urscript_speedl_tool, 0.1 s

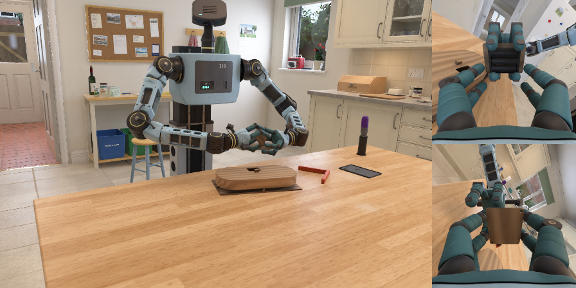R 195 307 1336, 87 -1 50, 24 -87 -44, 33, tips 19 -23 130, 19 26 131, -19 26 131, -19 -24 131. L 194 332 1351, -86 0 -51, -44 -50 74, 63, tips 18 39 131, 19 -39 131, -19 -39 131, -19 39 131. Base. Camera 1228, 1 25 97, 100 -2 0

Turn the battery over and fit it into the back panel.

speedl(in_tool([0.000, 0.000, 0.000, 0.00, 0.00, 0.00]), a=5) # right
rq_move(213) # right
set_thumb([0.000, 0.000, 0.000]) # right
set_index([0.000, 0.000, 0.000]) # right
set_middle([0.000, 0.000, 0.000]) # right
set_ring([0.000, 0.000, 0.000]) # right
speedl(in_tool([-0.002, -0.002, -0.028, 0.00, 0.00, 0.00]), a=5) # left
rq_move(113) # left
set_thumb([0.000, 0.000, 0.000]) # left
set_index([0.000, 0.000, 0.000]) # left
set_middle([0.000, 0.000, 0.000]) # left
set_ring([0.000, 0.000, 0.000]) # left
set_base([0.000, 0.000, 0.00])
